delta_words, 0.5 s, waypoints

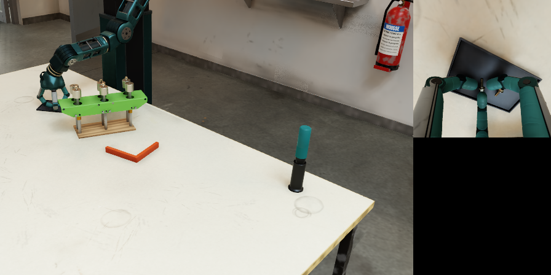R -573 812 1752, 0 100 -1, 99 0 -17, 19, tips 0 -18 136, 15 9 136, -15 9 136. Base. Camera 1572, 2 46 89, 100 -5 0

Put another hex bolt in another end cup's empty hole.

R right 1 down 2 tipaway 0 close 15t500508500i493496500m507496500 B500500500
